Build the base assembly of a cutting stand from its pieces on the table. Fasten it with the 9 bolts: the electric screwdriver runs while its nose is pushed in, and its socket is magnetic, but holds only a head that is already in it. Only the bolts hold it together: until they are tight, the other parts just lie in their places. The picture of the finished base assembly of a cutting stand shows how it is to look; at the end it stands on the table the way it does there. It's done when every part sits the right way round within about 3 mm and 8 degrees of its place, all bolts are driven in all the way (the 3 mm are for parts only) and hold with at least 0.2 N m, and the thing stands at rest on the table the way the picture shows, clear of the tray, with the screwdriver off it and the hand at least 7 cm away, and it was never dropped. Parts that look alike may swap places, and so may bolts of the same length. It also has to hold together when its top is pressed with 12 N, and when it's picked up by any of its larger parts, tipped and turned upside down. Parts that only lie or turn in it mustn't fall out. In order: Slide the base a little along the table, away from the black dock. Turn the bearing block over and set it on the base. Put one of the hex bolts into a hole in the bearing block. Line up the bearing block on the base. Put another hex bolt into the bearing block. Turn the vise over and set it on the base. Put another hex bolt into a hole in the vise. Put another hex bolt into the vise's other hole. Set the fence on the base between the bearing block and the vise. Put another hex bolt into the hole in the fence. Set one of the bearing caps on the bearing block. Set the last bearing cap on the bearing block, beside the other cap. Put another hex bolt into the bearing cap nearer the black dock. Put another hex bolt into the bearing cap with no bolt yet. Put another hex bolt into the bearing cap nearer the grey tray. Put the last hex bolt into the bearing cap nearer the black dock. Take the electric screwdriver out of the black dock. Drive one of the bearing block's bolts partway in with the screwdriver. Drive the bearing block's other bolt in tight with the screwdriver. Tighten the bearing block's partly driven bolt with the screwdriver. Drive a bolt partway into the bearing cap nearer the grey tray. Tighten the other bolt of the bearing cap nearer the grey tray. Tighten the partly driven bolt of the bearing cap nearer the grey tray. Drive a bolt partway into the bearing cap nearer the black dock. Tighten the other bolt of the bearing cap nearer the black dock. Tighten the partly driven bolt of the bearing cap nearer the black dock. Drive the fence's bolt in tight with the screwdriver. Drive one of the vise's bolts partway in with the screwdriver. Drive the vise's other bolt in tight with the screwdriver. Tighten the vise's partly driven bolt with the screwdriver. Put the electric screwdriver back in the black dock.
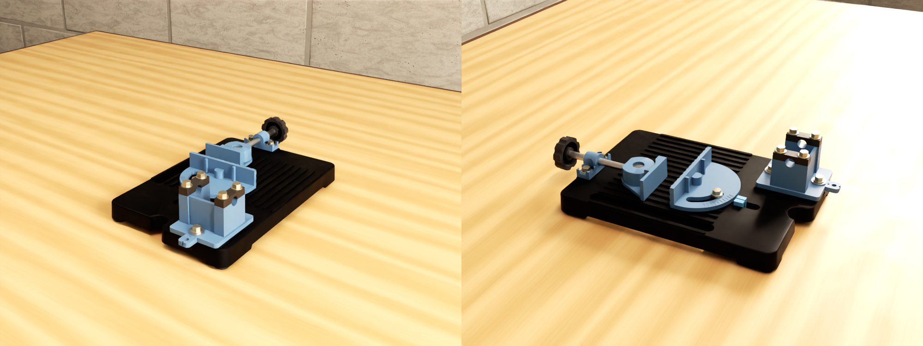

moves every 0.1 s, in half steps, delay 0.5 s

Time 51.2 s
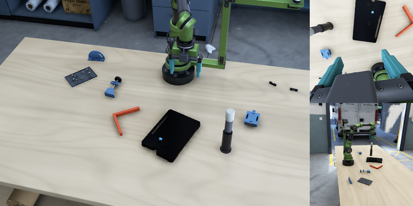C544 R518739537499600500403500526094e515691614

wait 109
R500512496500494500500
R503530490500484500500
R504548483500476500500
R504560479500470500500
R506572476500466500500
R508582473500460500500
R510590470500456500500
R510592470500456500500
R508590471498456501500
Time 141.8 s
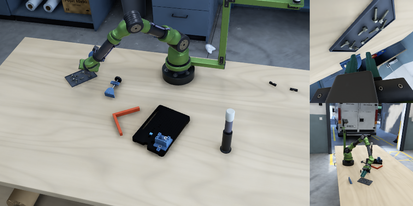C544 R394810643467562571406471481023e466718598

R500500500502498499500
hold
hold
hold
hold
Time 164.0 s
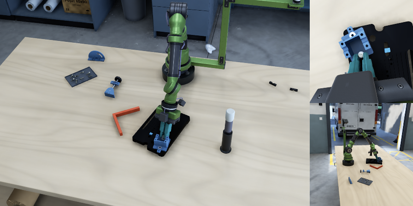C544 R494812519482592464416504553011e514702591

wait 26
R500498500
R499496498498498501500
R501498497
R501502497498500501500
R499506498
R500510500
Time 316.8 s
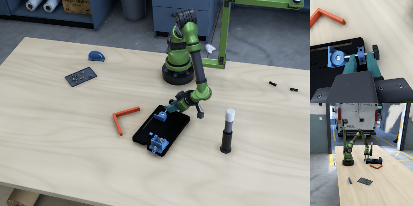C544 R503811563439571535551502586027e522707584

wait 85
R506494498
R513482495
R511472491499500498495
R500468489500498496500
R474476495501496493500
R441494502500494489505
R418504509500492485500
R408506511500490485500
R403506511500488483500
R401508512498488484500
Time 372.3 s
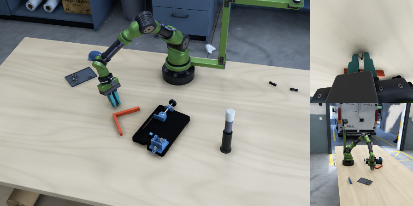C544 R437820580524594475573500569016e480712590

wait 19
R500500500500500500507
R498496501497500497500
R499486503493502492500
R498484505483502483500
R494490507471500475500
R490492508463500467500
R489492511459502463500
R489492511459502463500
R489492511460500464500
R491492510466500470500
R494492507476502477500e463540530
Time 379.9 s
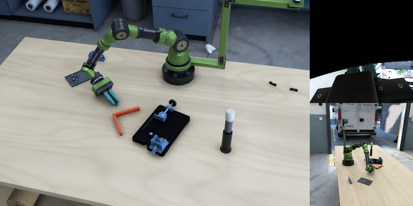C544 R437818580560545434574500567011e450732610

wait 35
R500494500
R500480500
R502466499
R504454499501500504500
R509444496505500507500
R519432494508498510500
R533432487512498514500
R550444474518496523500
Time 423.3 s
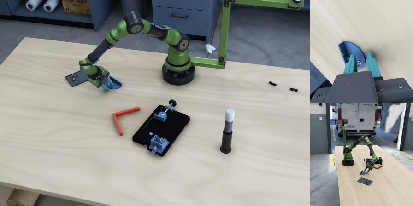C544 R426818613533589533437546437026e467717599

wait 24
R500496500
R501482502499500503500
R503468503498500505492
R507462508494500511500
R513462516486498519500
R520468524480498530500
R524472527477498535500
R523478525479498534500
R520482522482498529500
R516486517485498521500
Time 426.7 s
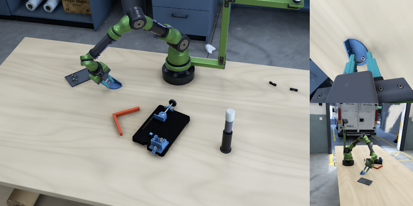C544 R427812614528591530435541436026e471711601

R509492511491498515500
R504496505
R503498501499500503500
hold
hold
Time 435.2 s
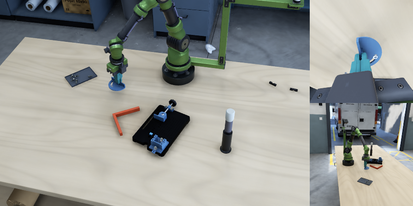C544 R441805601492599507433500426004e497693616

R551498419498494501500
R555498422498494501500
R558498425500494500500
R562498430499494498500
R567498432499494498500
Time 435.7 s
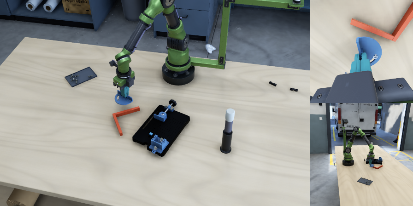C544 R450805579492599507437501422004e500694609

R568500434500494500500
R570500437500494500500
R568500438
R562500445498496501500
R553502455498494501500
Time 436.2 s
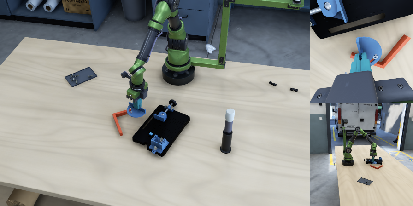C544 R466805558492600506442500419004e505696603

R539506467
R524510480499498498500
R513506488
R505502496500498500500
hold
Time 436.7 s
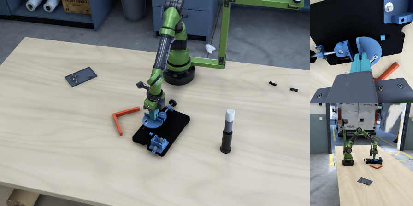C544 R486805540491599505446500416004e511699595

hold
hold
hold
hold
hold
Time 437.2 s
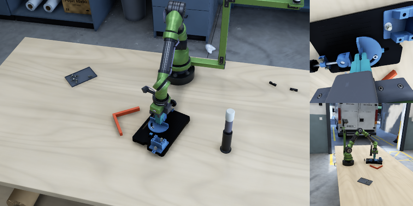C544 R489807537492600505447500415004e512701592

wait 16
R500502500
R503506501
R503508501
R503508501
R500508500
R500506500
R500506500
R500506500
R500506500
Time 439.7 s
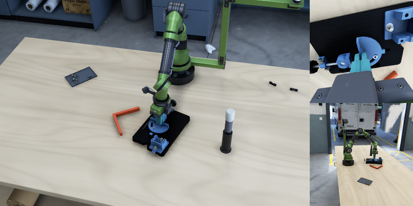C544 R490808538492600505447500415004e512701592

R500506500
R501506502
R500498500
R500498500500500500500
hold
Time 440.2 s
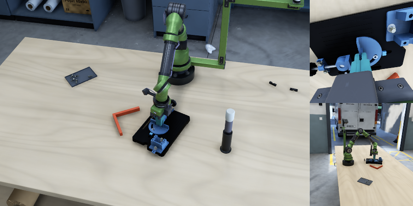C544 R490810538492600505447500415004e512702591

R500500500
hold
hold
hold
hold
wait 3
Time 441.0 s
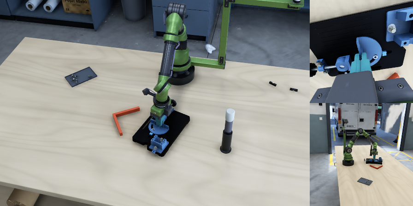C544 R490810538491600505447500415004e512702591

R500500500500500500514
R500500500500500500512
hold
hold
hold
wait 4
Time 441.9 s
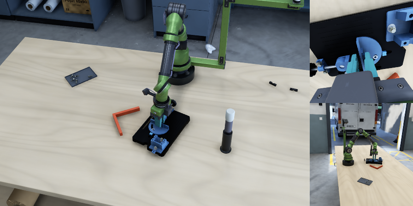C544 R490810538491600505447500415018e512702591

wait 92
R500492500
R500478500500500500507
R496464501500504500500
R490458506499508498500
R471470514499514498500
R450490525497524499500
R432504534497534499500
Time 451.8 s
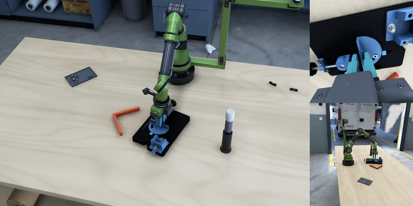C544 R490808538491600505447500415016e512701592

R420508537499540498500
R414508539499540498500
R411508542497542499500
R412510544499542498500
R412510544499542498500
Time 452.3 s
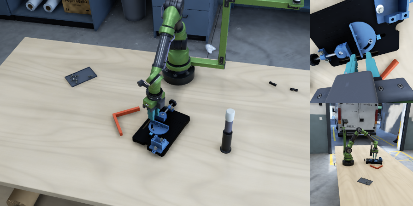C544 R479802543493600505432499426023e509698597

R413510546499542498500
R416510549500542500500
R418508553500540500500
R419508556499540498500
R422508557501540497500e460520492
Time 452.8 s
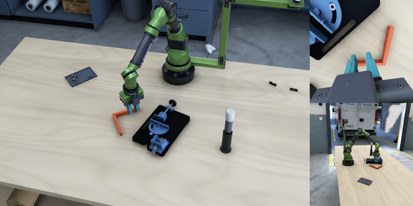C544 R455805555498600505409500459023e499700596

R425508560502540499500
R427508566502540499500
R429508570502538499500
R433508570502538499500
R437508573502538499500
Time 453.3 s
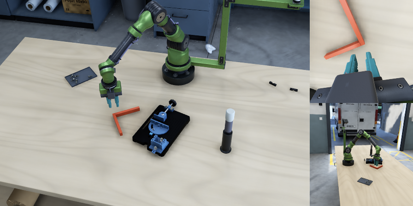C544 R432807570502600506400502497023e488705595

R440506576502536499500
R443506579502534499500
R444506581502534499500
R444506581504534500500
R444506581504534500500
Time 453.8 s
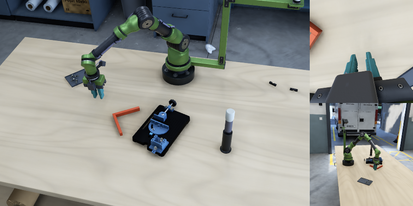C544 R413810589505600506406503534023e475711596

R444506581504534499500
R445508578502534499500
R445508578504534500500
R450508574504532500500
R457506565502526499500
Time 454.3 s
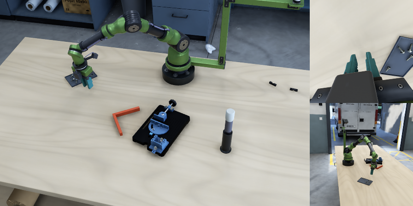C544 R400811609508599507420502560023e465717601

R464504551502522499500
R473502539503516501500e478536515
R484502524503510501500
R495502509
R499500503
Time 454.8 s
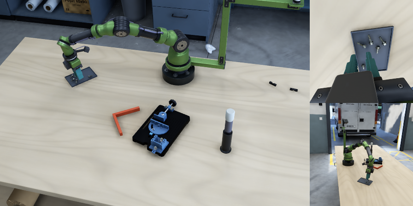C544 R384813632512599506445501583023e449731613

hold
hold
hold
hold
hold
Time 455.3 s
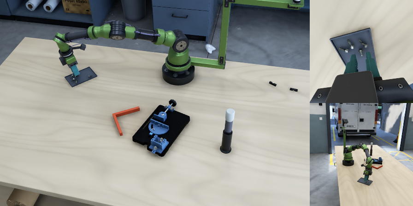C544 R380814637512599507452500588023e446736615

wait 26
R500502500500500500493
R501512502
R503522503
R503522503500502500500
R502516499
R500514500
R502512499
R503508501
R500502500
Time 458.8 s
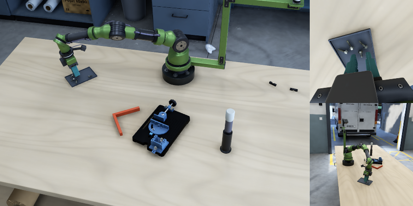C544 R381817638512599507452500588016e446737615

hold
R500500500500500500484
hold
hold
hold
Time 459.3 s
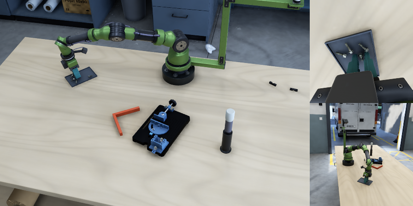C544 R381820638512599507453500588016e445738615

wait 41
R500492500500498500500
R501478497
R507472491498490501500
R517476478498476501500
R528484463499462503500
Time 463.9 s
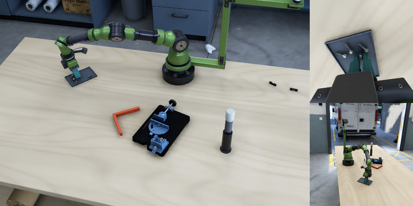C544 R381820638512599507453500588011e445738615

R534496452499450503500
R538504446500444500500
R540504445500442500500e539464467
R540504445500442500500
R540504445500442500500
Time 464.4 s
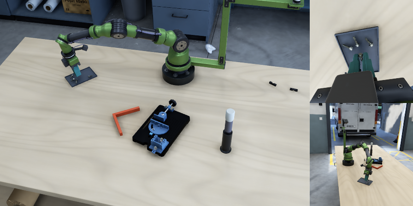C544 R385814633510599508438500578011e450730612

R538504446502442499500
R539504448502444499500
R536504455502452499500
R528504463502462499500
R519508473502472499500
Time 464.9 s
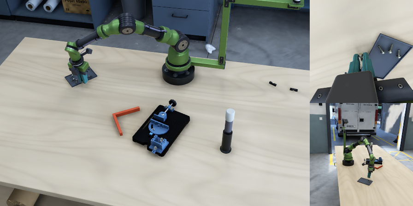C544 R395815618504599511406500534011e461720604

R508518488
R501522497
R501518502
R500510500500500500500
R500504500
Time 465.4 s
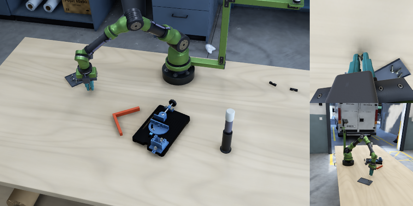C544 R403816607499599513400500495011e467715601

hold
hold
hold
hold
hold
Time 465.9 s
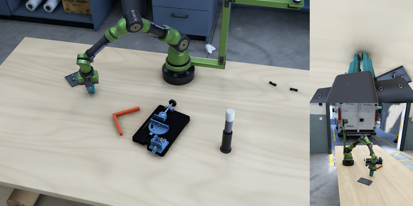C544 R404820606499599514400500491011e466716600

hold
hold
R500500500500500500514
R500500500500500500505
hold
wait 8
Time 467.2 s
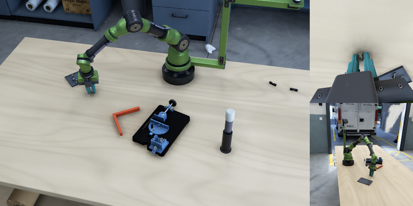C544 R404820606499599514400500491016e466716600

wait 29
R500498500502500499507
R499490498509500501500
R500486496518500501500
R500490496532498504500
R500494494545498505500
R501494491552500505500
R503492490556500505500e527572416
R502492488556498505500
R502492488556498505500
R500492489553500504500
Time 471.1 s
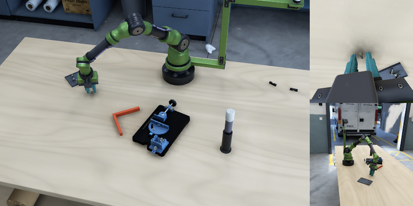C544 R404818606497596527400500491023e469718594

R500492489547500505500
R501494491538500504500
R501496493527500502500
R501498497
hold
